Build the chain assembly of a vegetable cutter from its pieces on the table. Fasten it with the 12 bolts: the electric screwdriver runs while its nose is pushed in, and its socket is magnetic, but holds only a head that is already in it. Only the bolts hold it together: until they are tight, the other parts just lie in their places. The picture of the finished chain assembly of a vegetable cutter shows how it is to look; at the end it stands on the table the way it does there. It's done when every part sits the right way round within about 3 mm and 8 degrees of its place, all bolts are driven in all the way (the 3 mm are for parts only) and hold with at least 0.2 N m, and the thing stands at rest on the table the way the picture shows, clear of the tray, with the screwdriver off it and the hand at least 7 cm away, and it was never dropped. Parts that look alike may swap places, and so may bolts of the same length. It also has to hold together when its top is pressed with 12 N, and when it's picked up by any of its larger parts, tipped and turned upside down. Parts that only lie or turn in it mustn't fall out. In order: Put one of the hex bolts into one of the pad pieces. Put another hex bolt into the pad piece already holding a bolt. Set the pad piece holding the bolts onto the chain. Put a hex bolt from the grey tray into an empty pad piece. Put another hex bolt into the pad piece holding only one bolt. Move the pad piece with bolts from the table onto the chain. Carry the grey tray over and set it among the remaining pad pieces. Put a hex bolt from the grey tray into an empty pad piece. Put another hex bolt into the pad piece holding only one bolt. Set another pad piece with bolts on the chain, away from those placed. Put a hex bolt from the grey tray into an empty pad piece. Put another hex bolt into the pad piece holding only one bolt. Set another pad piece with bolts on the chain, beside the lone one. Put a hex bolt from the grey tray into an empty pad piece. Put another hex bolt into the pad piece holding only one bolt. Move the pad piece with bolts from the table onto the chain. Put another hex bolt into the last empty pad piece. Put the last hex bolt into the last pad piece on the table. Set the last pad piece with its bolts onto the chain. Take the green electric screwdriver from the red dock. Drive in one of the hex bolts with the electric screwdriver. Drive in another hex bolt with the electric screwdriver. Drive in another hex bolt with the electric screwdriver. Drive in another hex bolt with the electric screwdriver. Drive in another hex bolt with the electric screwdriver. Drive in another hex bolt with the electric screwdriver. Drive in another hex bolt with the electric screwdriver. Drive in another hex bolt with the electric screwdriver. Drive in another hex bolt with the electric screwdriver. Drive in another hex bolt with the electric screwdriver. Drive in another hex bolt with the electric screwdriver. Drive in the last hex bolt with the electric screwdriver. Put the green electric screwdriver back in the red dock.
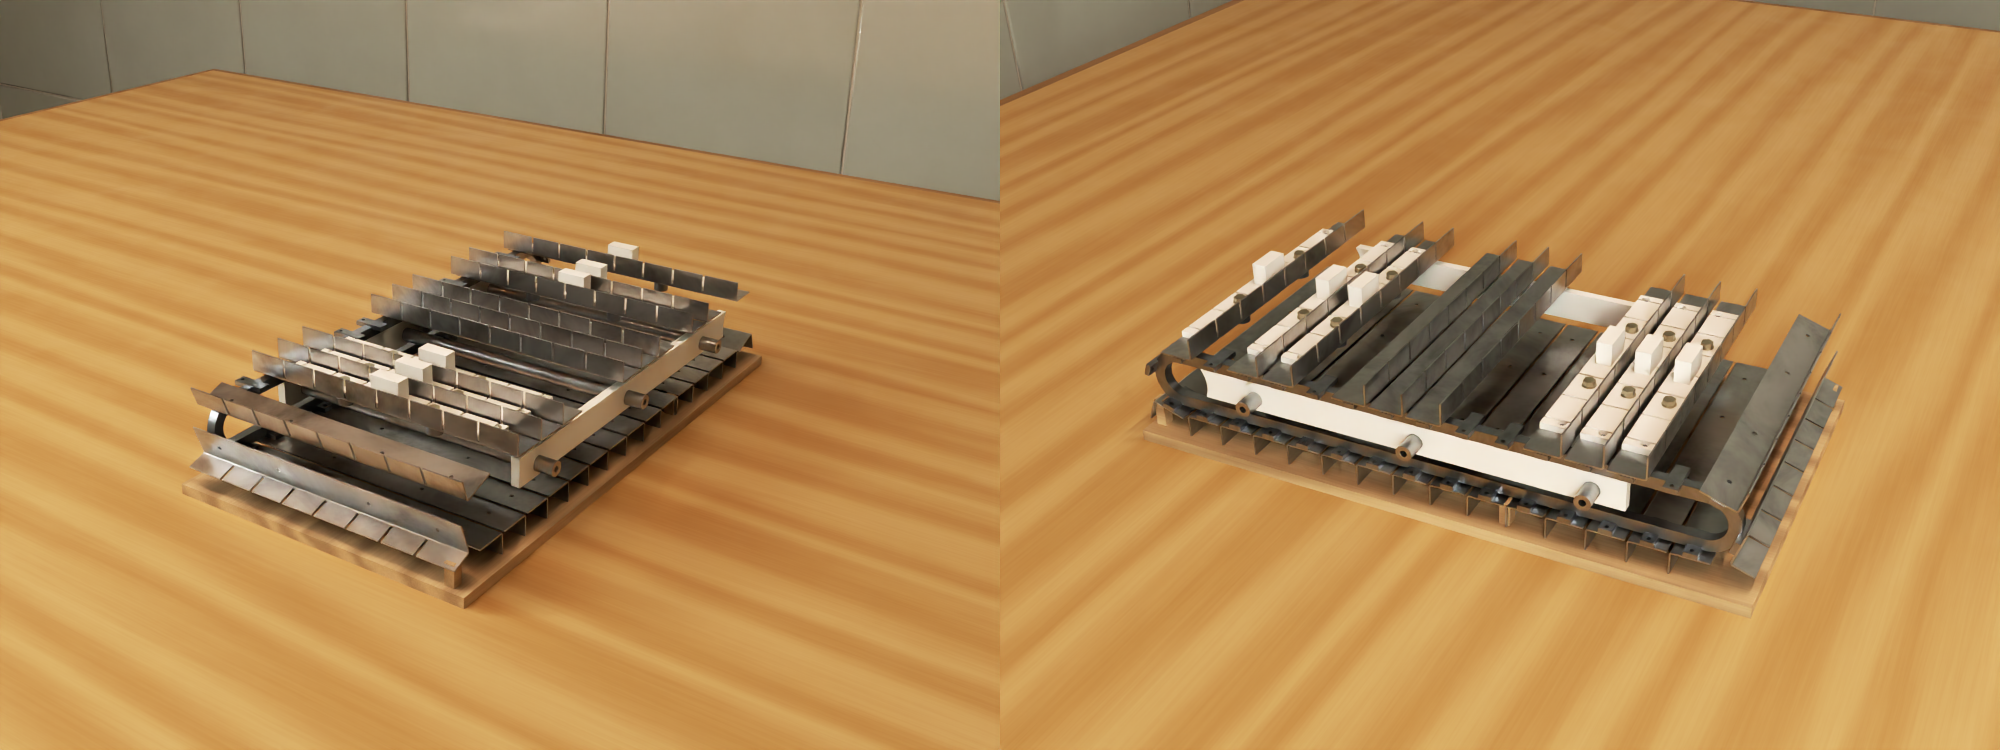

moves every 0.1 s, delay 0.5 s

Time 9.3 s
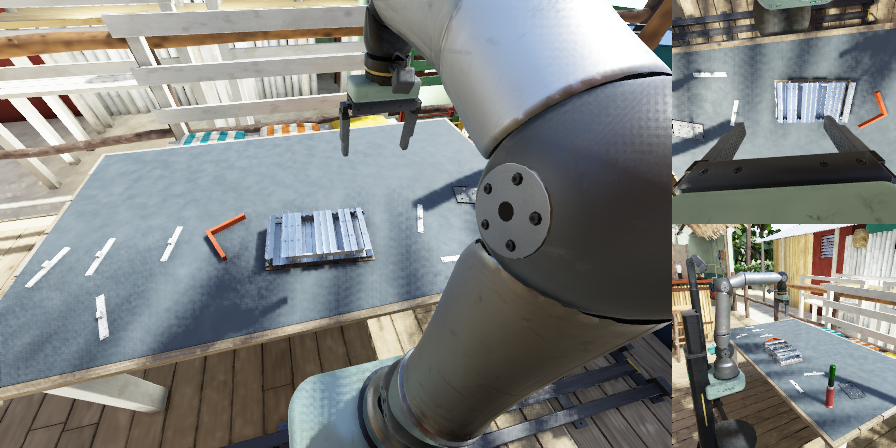C547 R517566361500600500402500480110e528517272

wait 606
R500502500
R501506500
R505512503500501500500
R511520507500503500500
R518526512500505500500
R525529518500507500500
R530529522500508500500
R533529524500509500500
R534528524500509500500
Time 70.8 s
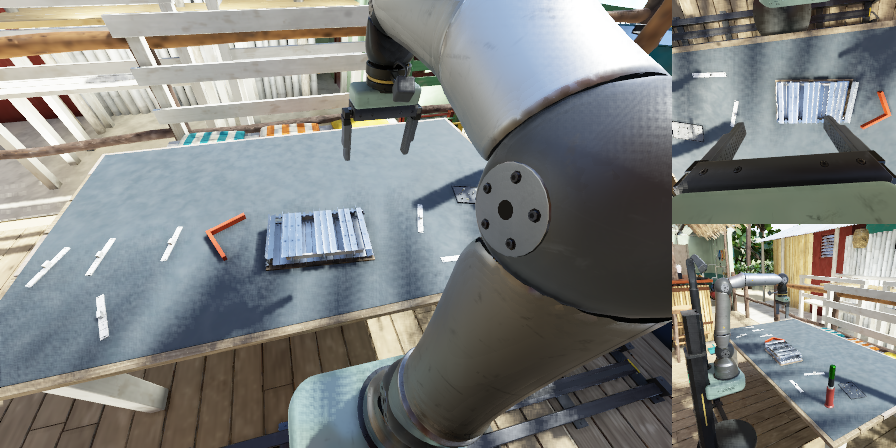C547 R518570362500600500402500481110e528517272

R534526525500509500500
R534525525501510500500
R535524526501510499500
R536524526500510499500
R536524526500510500500
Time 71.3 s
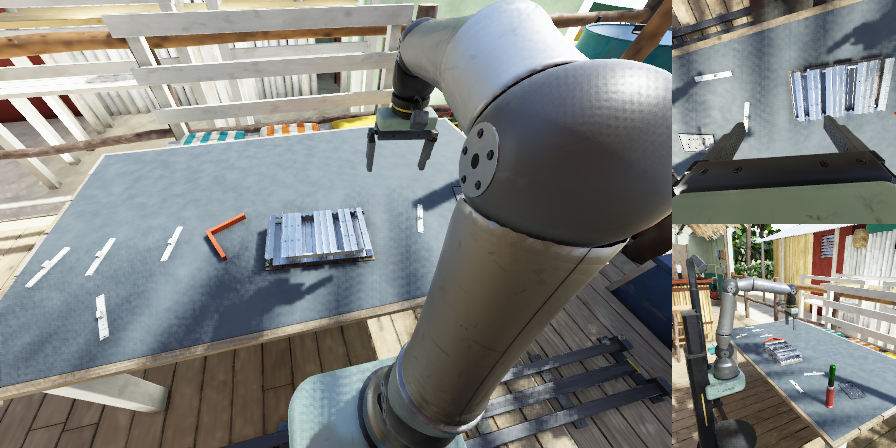C547 R534585373499600500400499496110e530519282

R536524526501510500500
R536523525501510500500
R535522525501510500500
R536522525500510499500
R535522526500509499500
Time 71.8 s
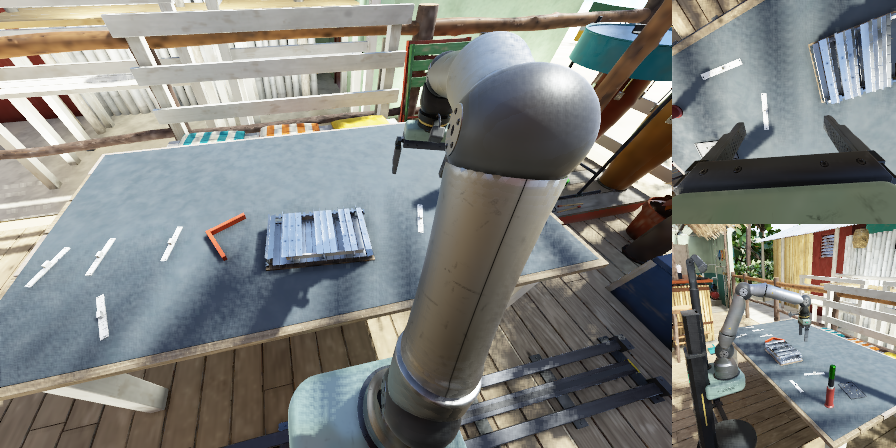C547 R553599388500600500401500514110e534523299

R535524526501509500500
R535526526501510500500
R535527526500510500500
R534527525500509500500
R533528524501509499500
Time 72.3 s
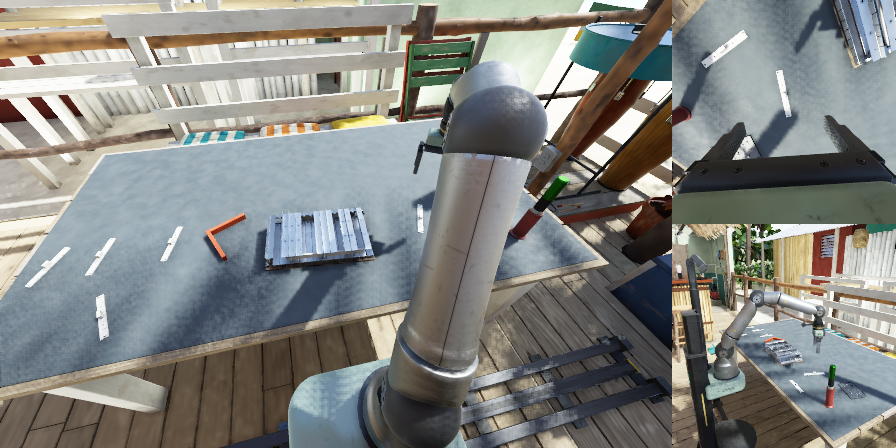C547 R573612402500600500406500533110e541533317

R530528522501508499500
R524527518501507500500
R517524512501505500500
R509517506
R504510503500501500500
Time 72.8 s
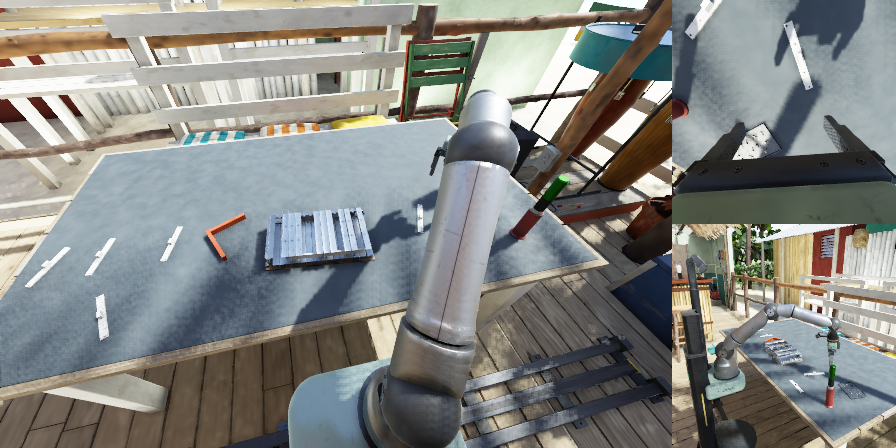C547 R592626416500600500413500550110e552551335

R501504501
hold
hold
hold
hold
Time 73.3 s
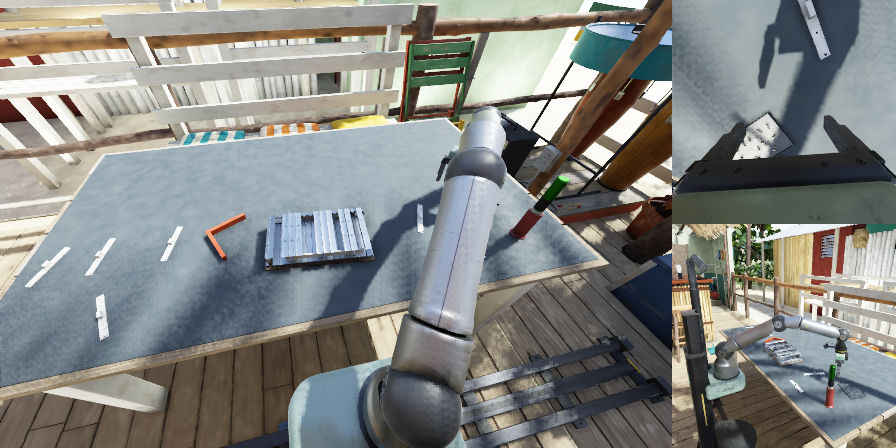C547 R602639423500600500418500558110e561568344

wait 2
B500498500
B500489500
B500474500
B501460500
B501452500
B500454501
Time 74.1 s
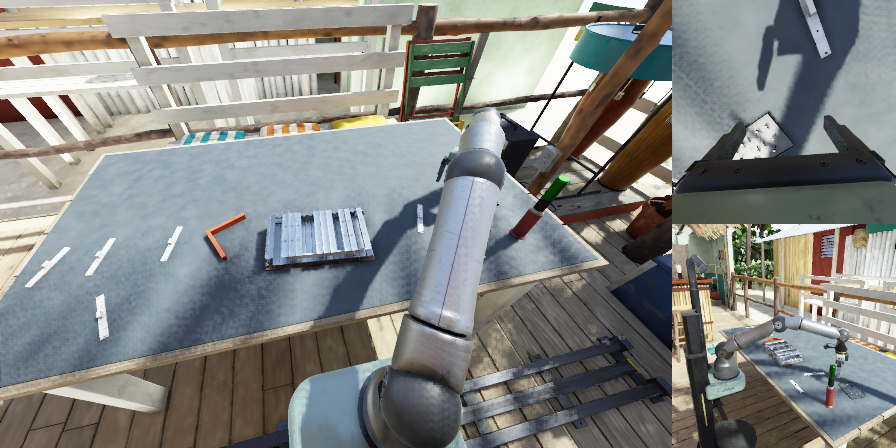C547 R602639423500600500418500558110e561568344

R500500500 B500464501
B500480500
hold
hold
hold
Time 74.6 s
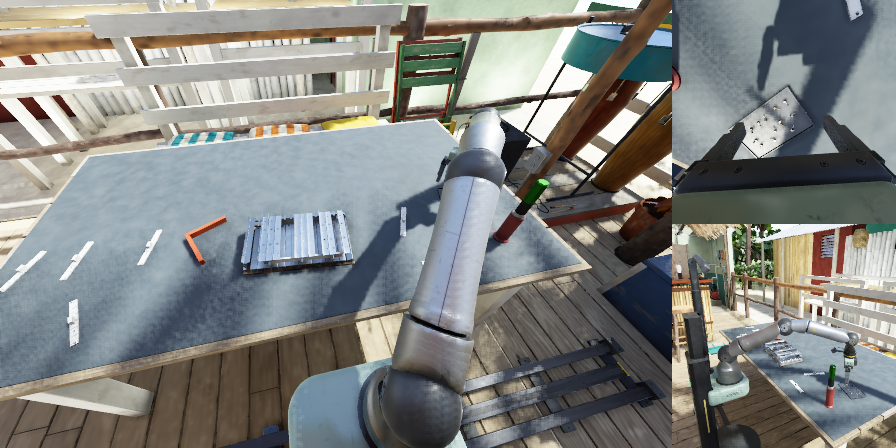C547 R602639423500600500418500558110e560568344

hold
hold
hold
hold
hold
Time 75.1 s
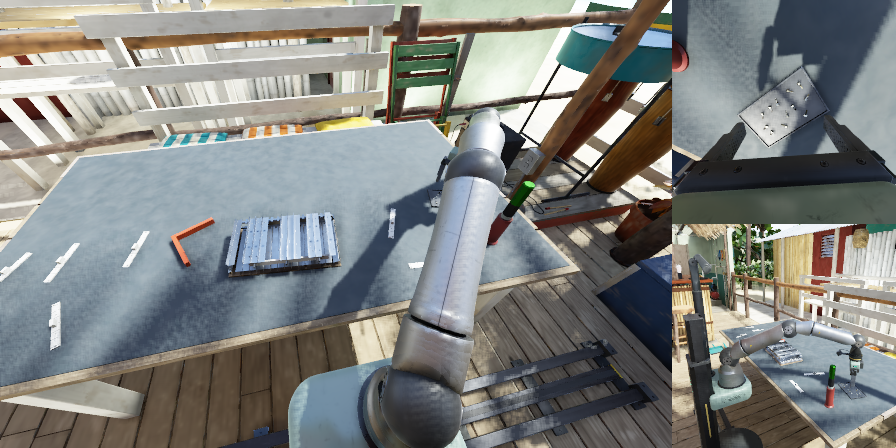C547 R602640424500600500418500558110e561568344

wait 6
R501501499
R502501498
hold
hold
hold
hold
hold
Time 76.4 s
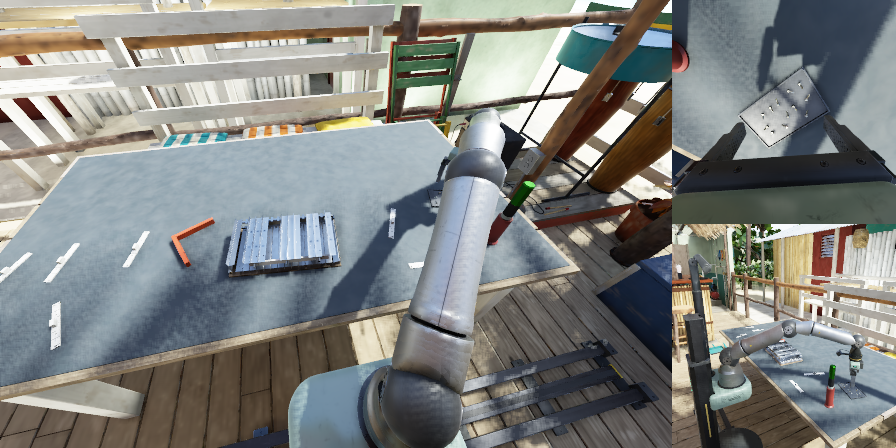C547 R602640423500600500418500558110e561568344

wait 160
R500501500501500499460
R501503500503500498460
R502505499506501496460
R506507498511502492460
R510508496516504488460
R514508494520506484480
R516509493522507482500
R513509494523505481500
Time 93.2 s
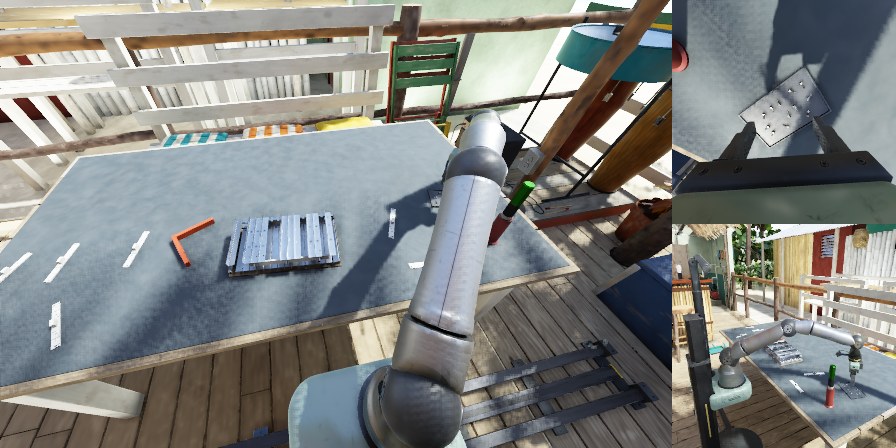C547 R603641423501600502418500558070e560566343

R510509496522502481500
R506509498519501483500
R503508499515501486500
R501506500510500490500
R502505500506500495500
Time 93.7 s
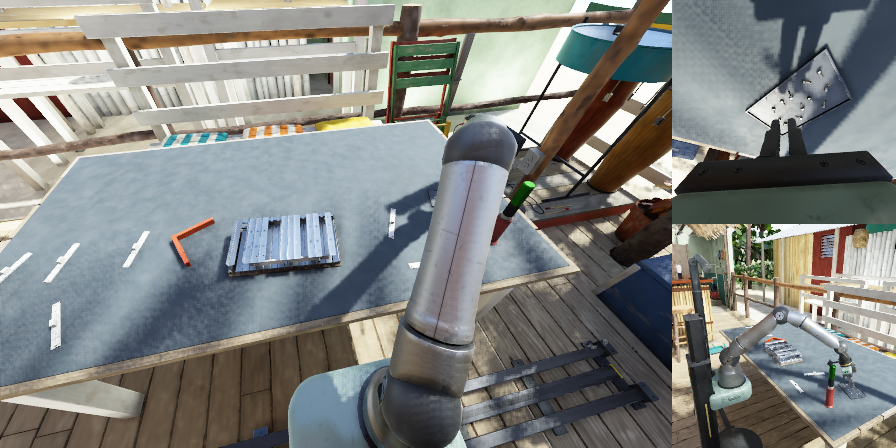C547 R609645421526591531424500565010e551550334

R502503500503500498500
hold
hold
hold
hold
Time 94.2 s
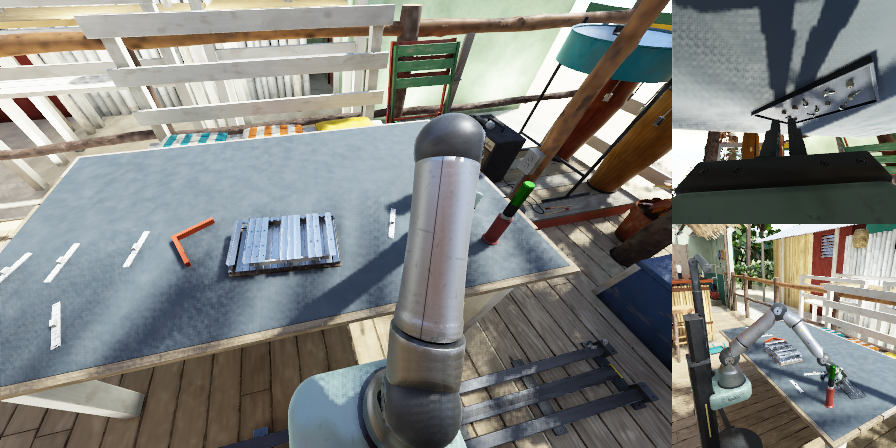C547 R612649419550566556425500567010e540549336

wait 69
R499501501
R498503501
R498505501
R499505500
R500504500
hold
R500502500
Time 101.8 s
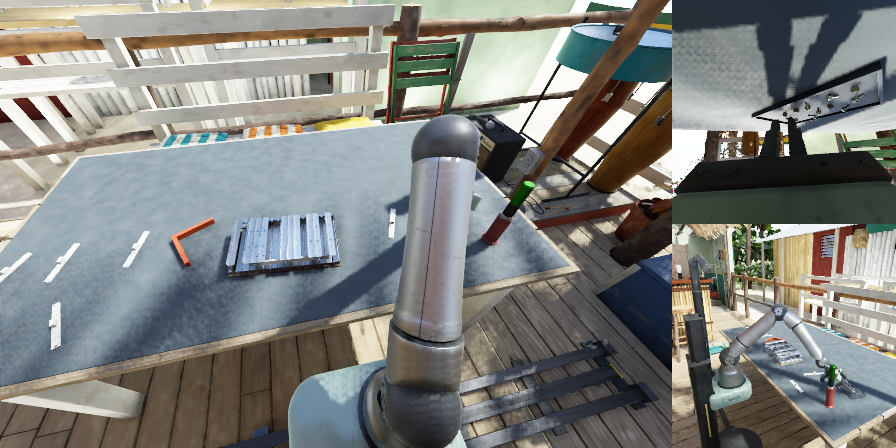C547 R612650420551564558425500567010e539550337

hold
hold
hold
hold
hold
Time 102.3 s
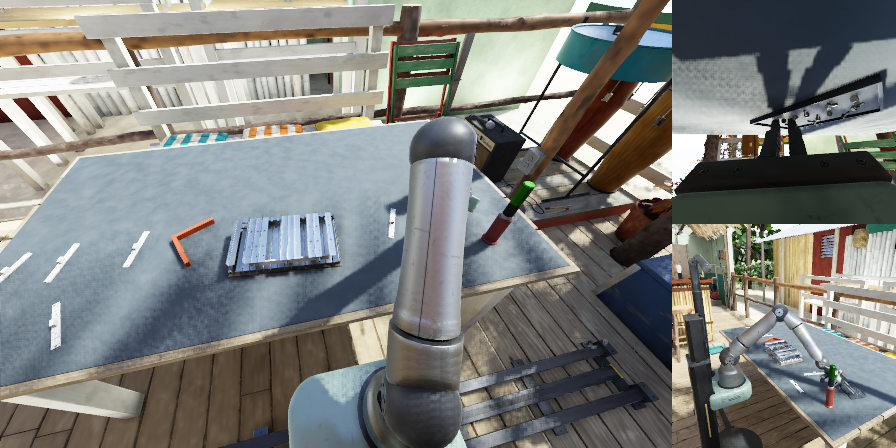C547 R612652420551564558425500567010e539551338

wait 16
R500502500499500500497
hold
R500502500500500501497
hold
hold
hold
hold
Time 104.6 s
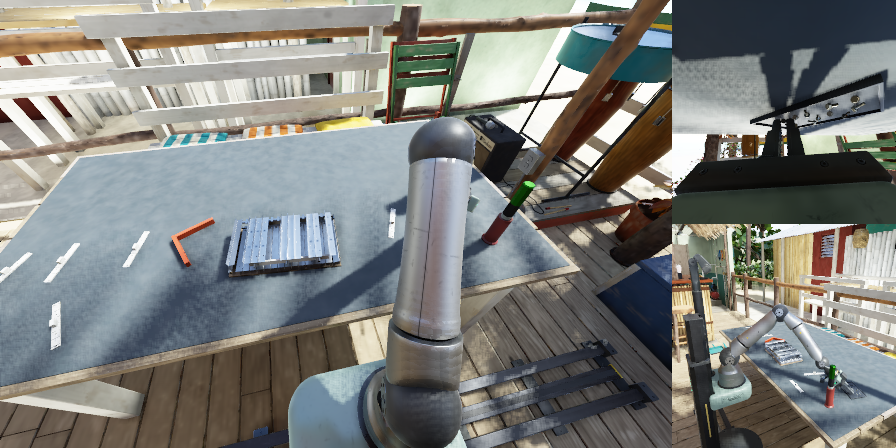C547 R612652420552564557425500567007e539551338

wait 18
R500500500
R500496500
R498490499498500501500
R496485498495500504500
R492486496491500508500
R488489494486500513500
R484492493482500516500
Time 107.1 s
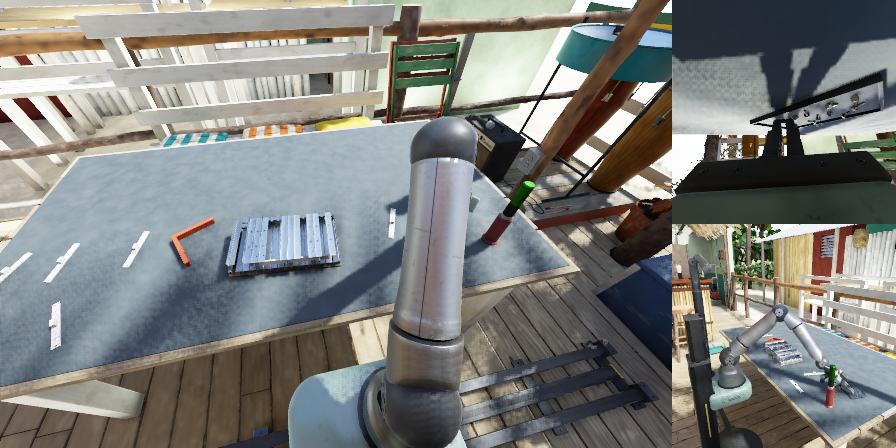C547 R612652420551564557425500567006e539551337

R483494491480500518500
R479495490480502518500
R475497488483506516500
R471499487486511514500
R469500485489515512500
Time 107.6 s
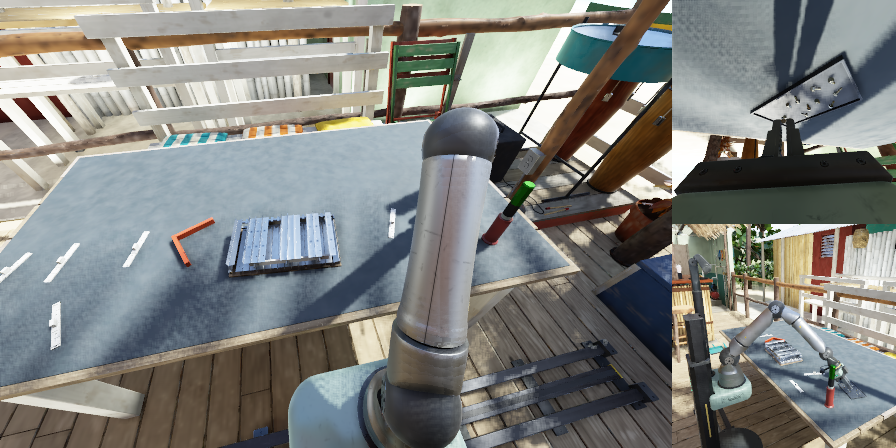C547 R608646418540580545425500567006e542545332

R468501485491517511500
R468500485493518510500
R469501485494519510500
R469501484495519510500
R469501484495519510500
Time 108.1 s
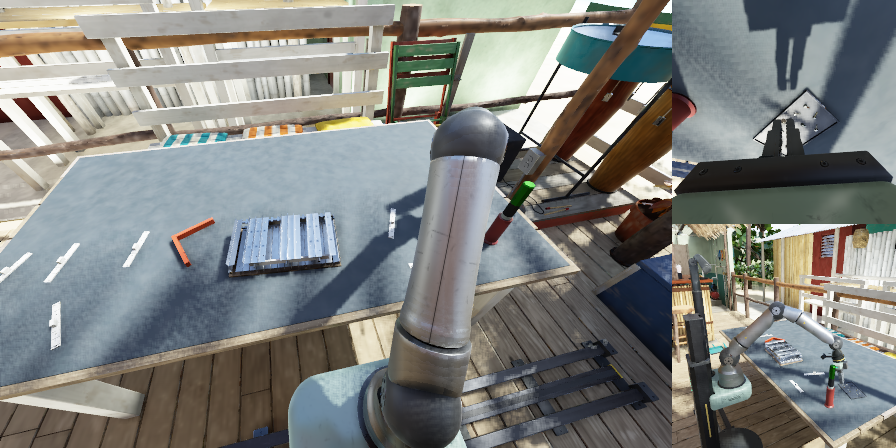C547 R594644411516598514434500575006e545546332

R468501485496519511500
R468502485497518511500
R468501484498518511500
R468502485499518512500
R468503486500518513500
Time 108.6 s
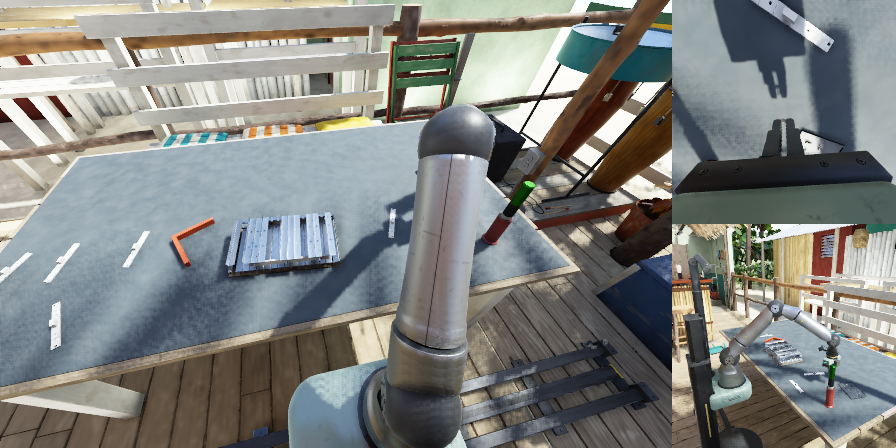C547 R577644402499600500464500593006e540544331

R469503486500517513500
R471503486501514514500
R478506488502511514500
R486508492502507511500
R492509496501503508500
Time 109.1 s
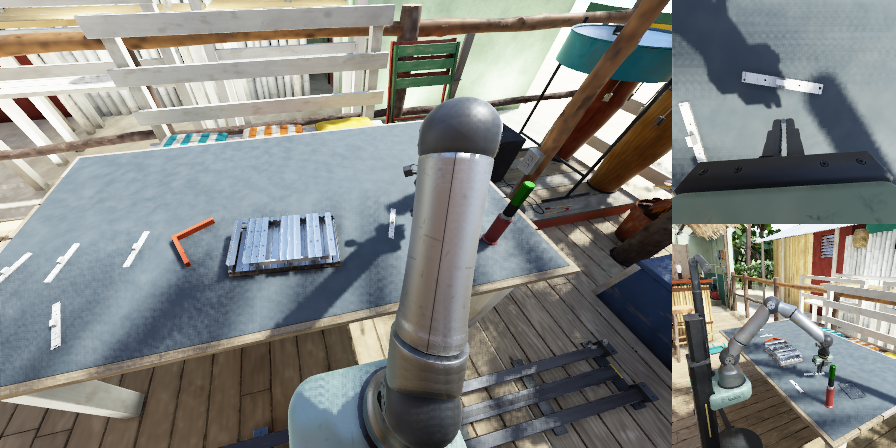C547 R559645394477597500499500600006e537540326

R497509499
R500508500
hold
hold
hold
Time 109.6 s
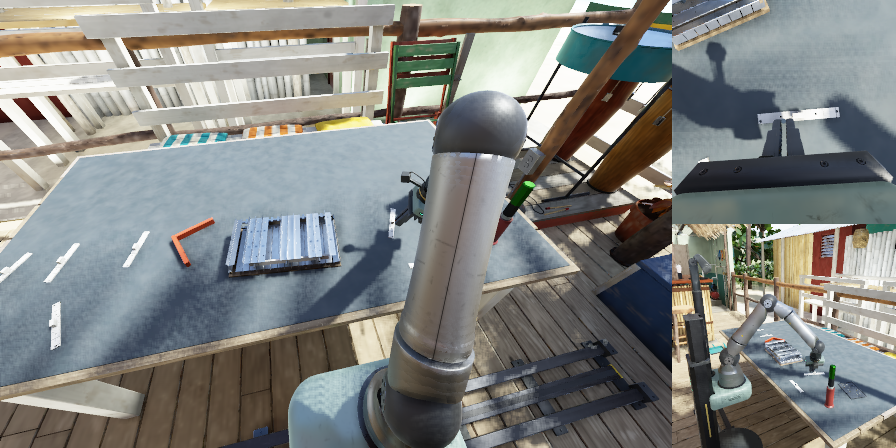C547 R547649388455589509521500598006e541537322

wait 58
R497502498
R495503496
R496503498
R500503500
R501504500
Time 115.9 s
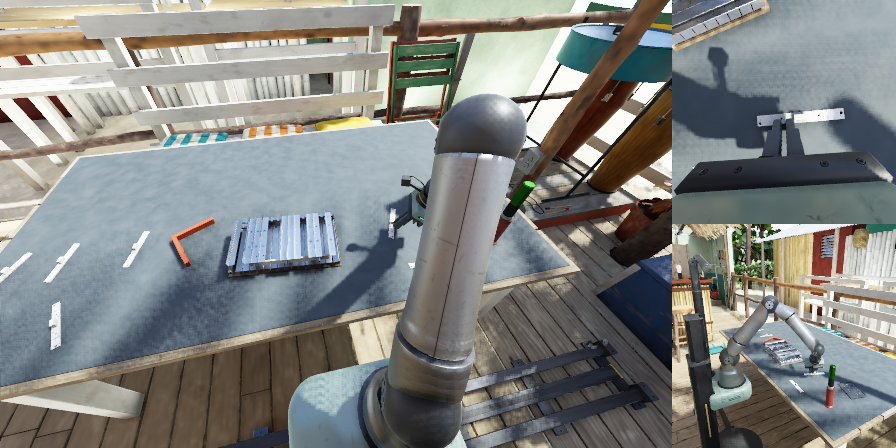C547 R547651388454588509521500598006e542538323

R501504500
R500503500
R500502500
hold
R501501500
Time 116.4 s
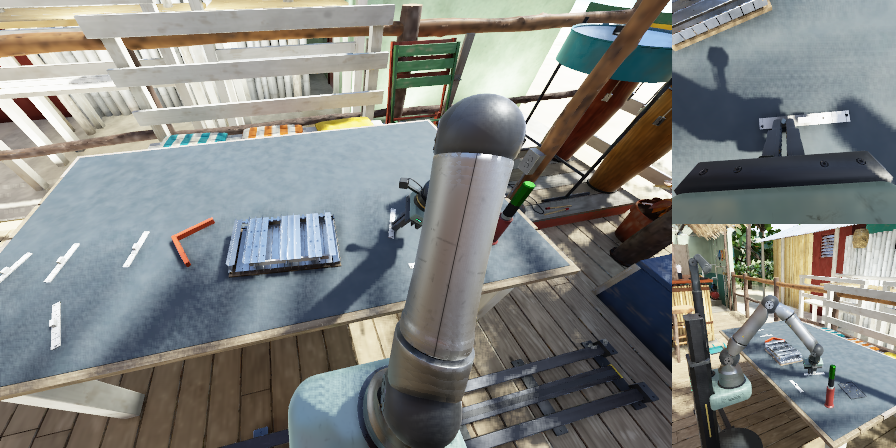C547 R545652387454588509521500598006e541538323

R501501500
R501501501
R500502501
R499501501
R498500500
R499500499
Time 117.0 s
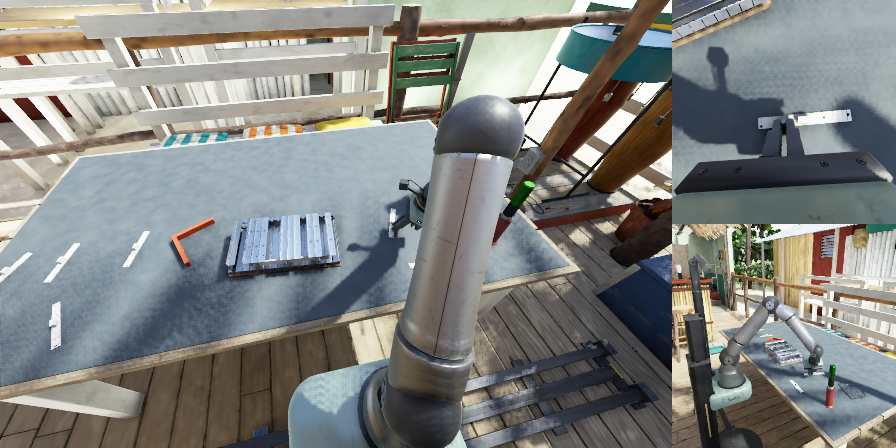C547 R545653387454588509521500598006e542538324

R500500498
R501500499
hold
R501501501
hold
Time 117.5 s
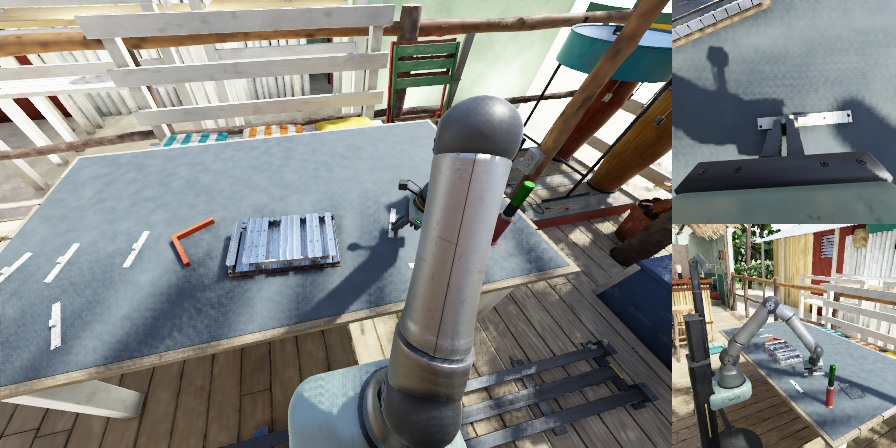C547 R545654387454588509521500598006e542538324

R500500502
R499501502
R498501501
hold
R499501500
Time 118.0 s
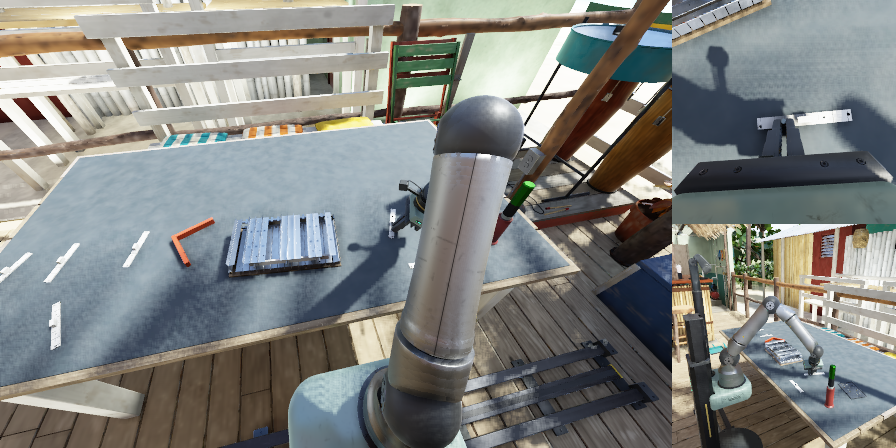C547 R545654387454588509521500598006e542538324

hold
hold
hold
hold
hold
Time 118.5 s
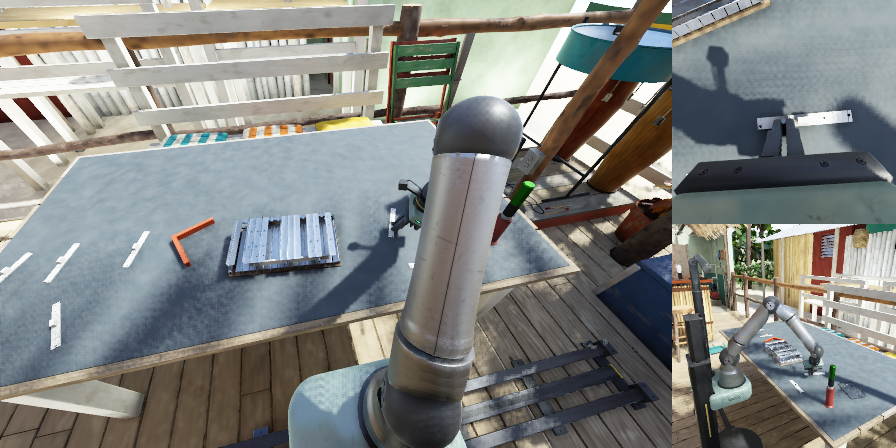C547 R545654388454588509521500598006e542539325

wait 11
R499501500500500500504
hold
hold
hold
R500499500
R500495499
R501490500
R501487501500499498500
R504488503499497495500
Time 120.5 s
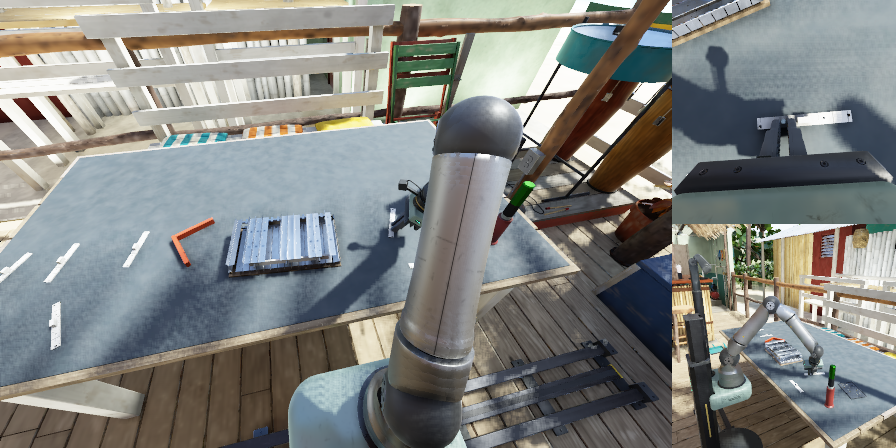C547 R545654388454588510521500598010e542539324

R508491506499493491500
R512495510499487488500
R514498513499480487500
R517499514500476487500
R519499513501475488500
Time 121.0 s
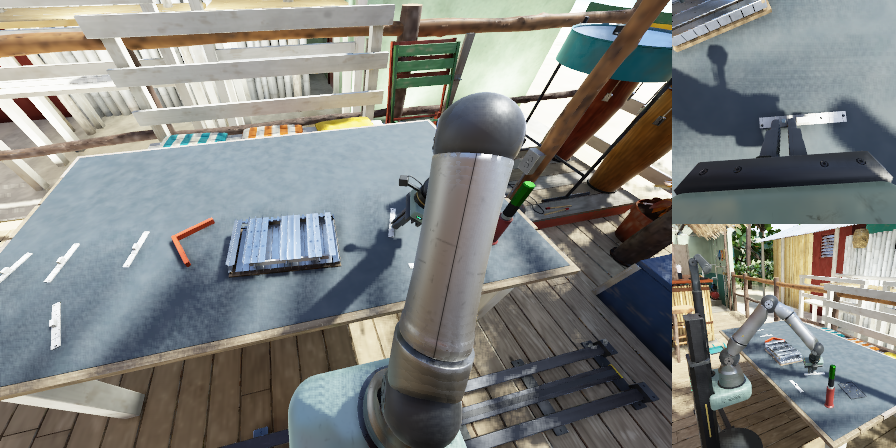C547 R545649388456589509520500598010e541537322

R519499513502474490500
R518500513503474491500
R518500513504474491500
R518500513505473491500
R518501513505473492500
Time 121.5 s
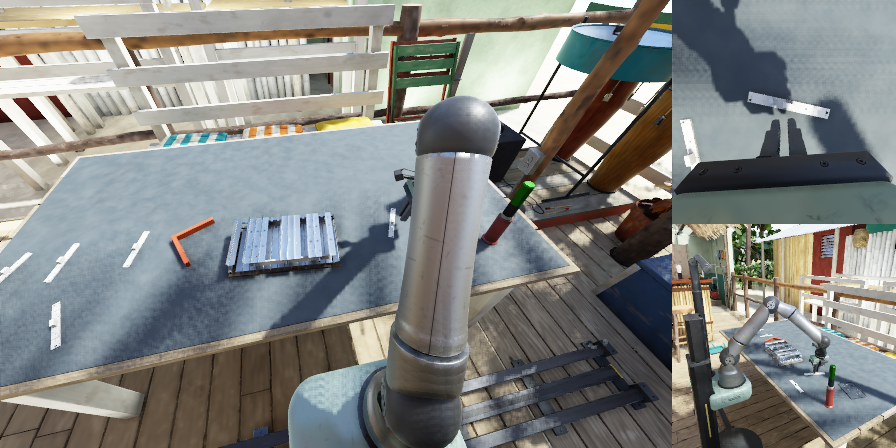C547 R553647394476597497486500599010e536539326

R517500513506474493500
R517500514507474494500
R518500514508473494500
R519501513509474495500
R519501513509474496500
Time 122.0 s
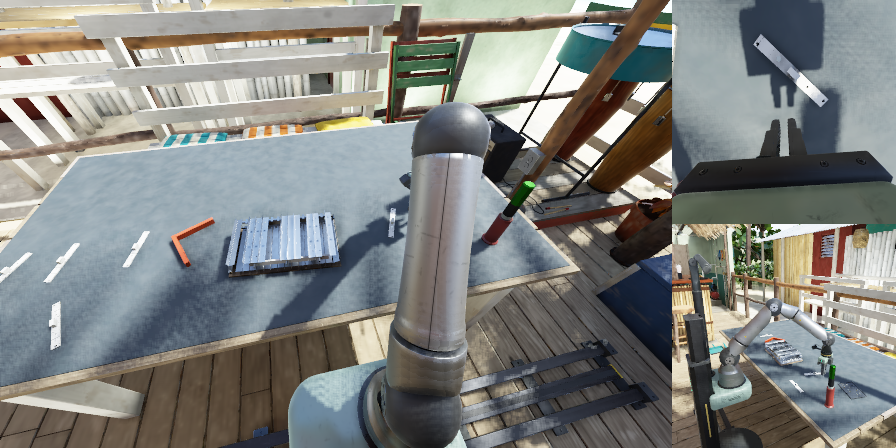C547 R564647402497600498435500576010e537543330

R519501514511475496500
R519501514513476497500
R518501513515479498500
R516502511518485498500
R513502509520492499500
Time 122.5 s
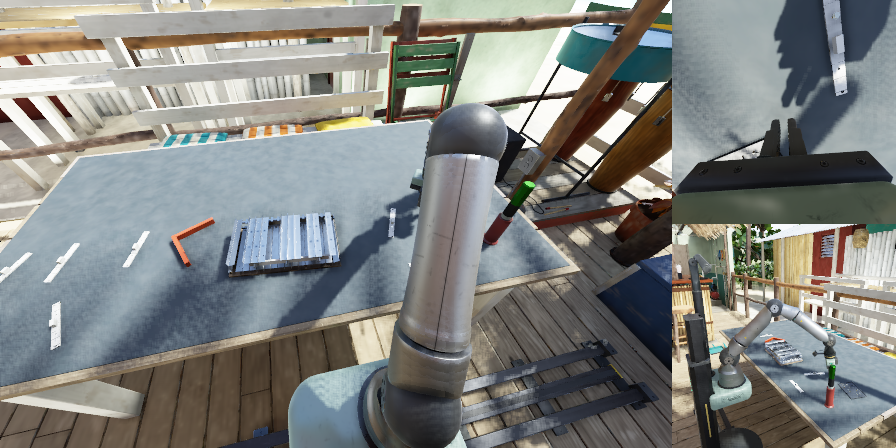C547 R573648409505599512408499539010e542543329

R511502508522497500500
R509503507522499500500
R509504506521500500500
R508504506520501500500
R507502505516501500500
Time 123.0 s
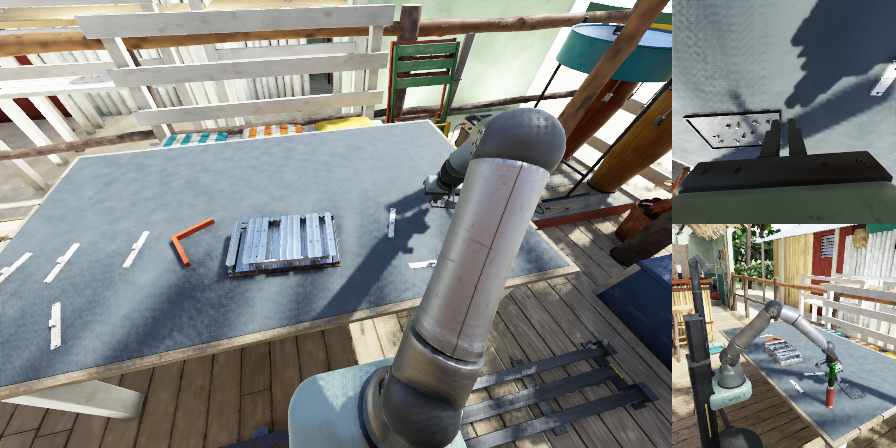C547 R584648416501590544400500502010e559541322

R504501503511500500500
R502501502
R501501501502500501500
hold
hold
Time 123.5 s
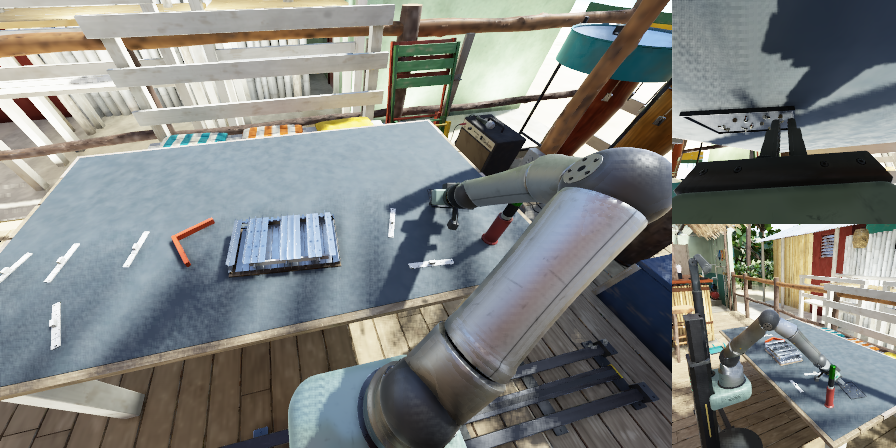C547 R588650419502568573400501502010e587550308

hold
hold
hold
hold
hold
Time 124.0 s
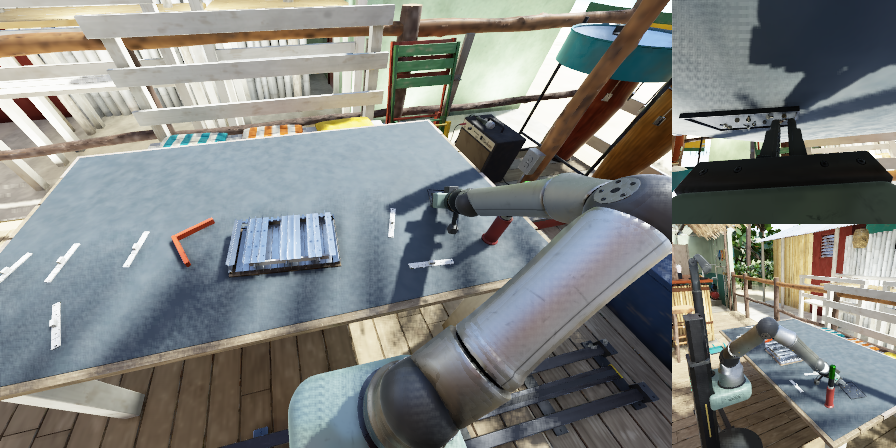C547 R589651420501564577400500502010e593554306

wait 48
R500501500
R500503501
R499504501
R499504500
R500503500
R501502500
hold
R500502499
hold
hold
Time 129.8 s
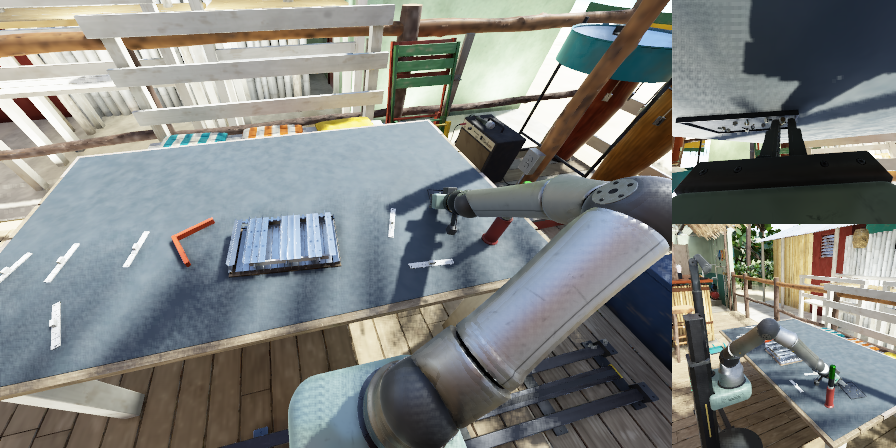C547 R589652420501564577400500502010e593555307

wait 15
R500502500500500500497
hold
hold
R500502500499500500497
hold
hold
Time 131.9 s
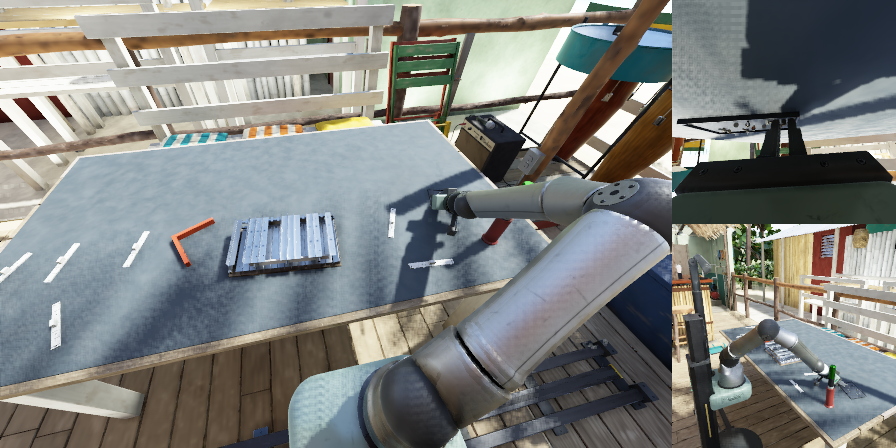C547 R589652420501564577400500502010e594556307

hold
hold
hold
hold
hold
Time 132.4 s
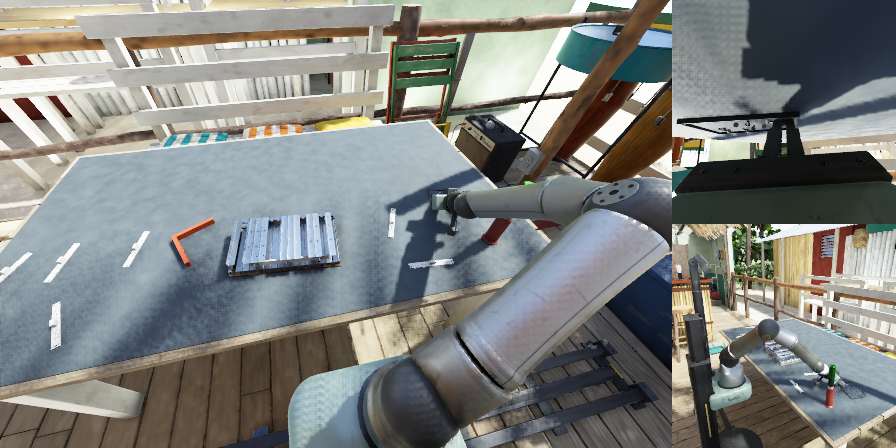C547 R589652420502564577400500502006e594555307

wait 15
R500500500
R500496500
R499492500498500500500
R497490499493500500500
R495491498488500501500
R492492497483500501500
R491493496480500500500
R489492496478500500500e443488527
R490494495475501500500
R489498494476507500500
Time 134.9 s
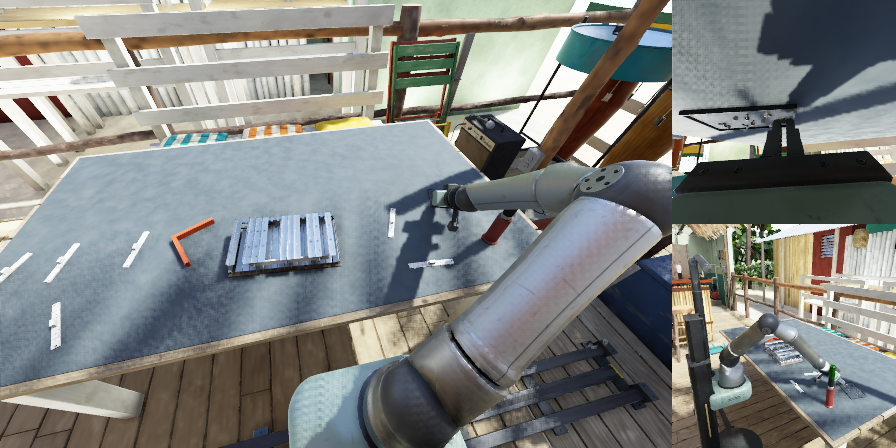C547 R588649420501569572400500502006e588550308

R485499494479514501500
R484500493483520502500
R483501493486524502500
R483501492488526503500
R483501491490526504500
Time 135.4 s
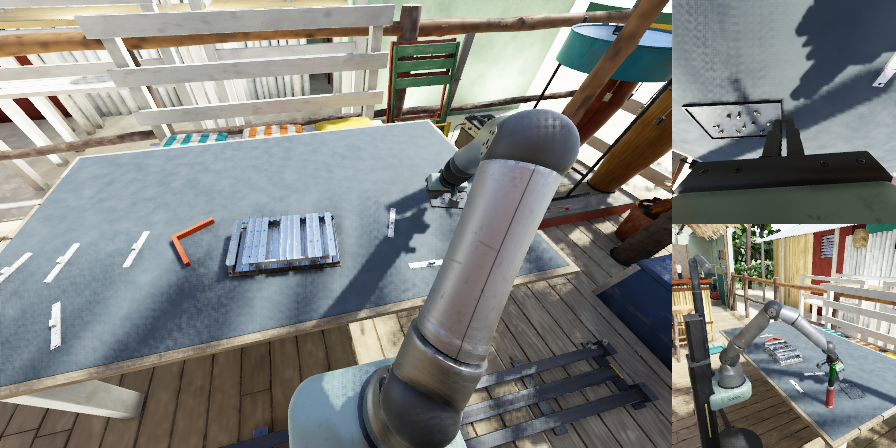C547 R582645417500592539400499503006e558541322

R484501491491526505500
R484500492492527505500
R484501492493527506500
R482501492494527507500
R483501493494527508500
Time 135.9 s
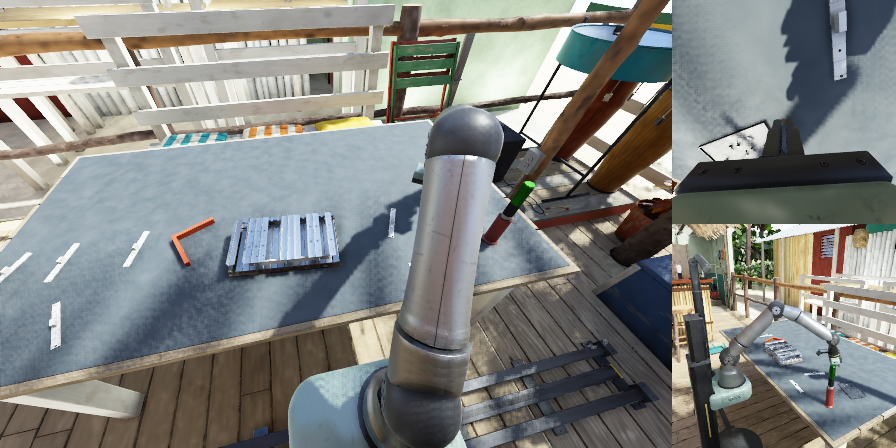C547 R573645413505599511410499544006e542545331

R483501494495527508500
R484501493496527509500
R483501492497527510500
R483501492498526510500
R483501492499525511500
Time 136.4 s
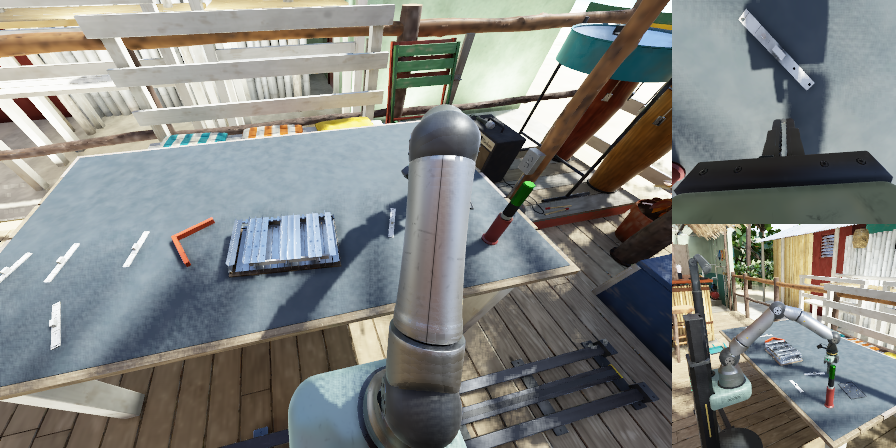C547 R563646408492600496448500585006e537548335

R484502492500523513500
R485503493500521513500
R488504495501515512500
R492506496502508510500
R496508498501503507500
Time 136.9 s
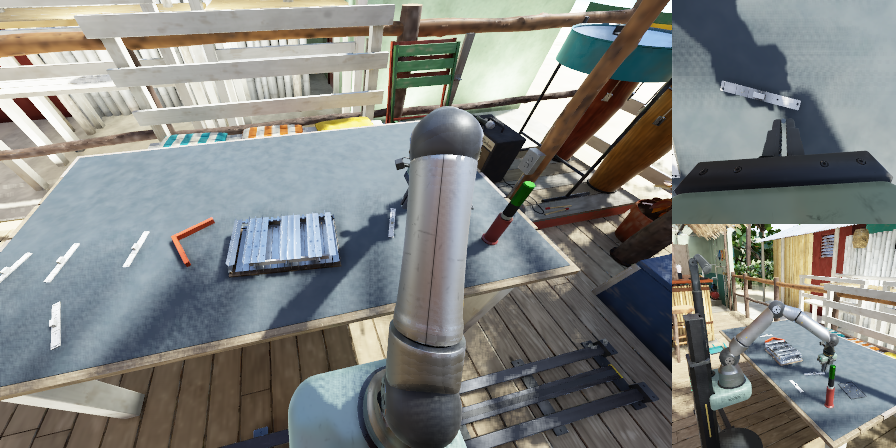C547 R554646405474597498492500600006e537546333

R499509500
R500506500
R500502500
hold
hold
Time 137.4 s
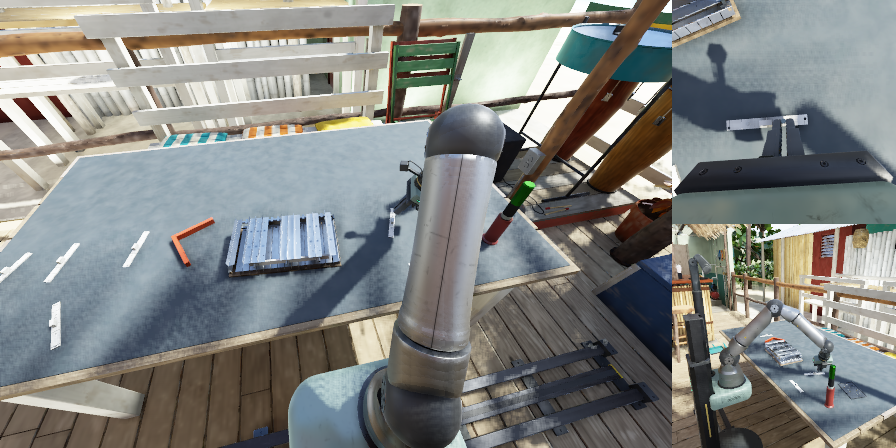C547 R548648402455589509521500598006e541543330

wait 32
R500501500
R500503499
R500505499
R500505500
R500504500
R500503500
R500502499
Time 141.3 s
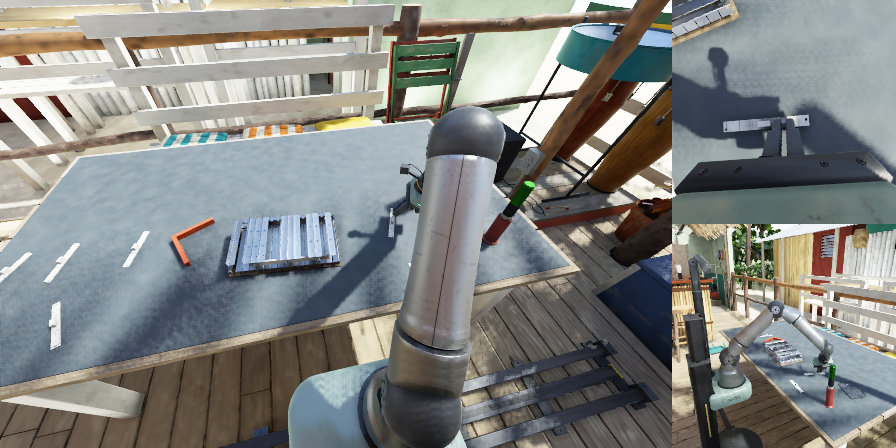C547 R548651402454588509520500598006e543545331

hold
R501501500
hold
R500501500
R499500500
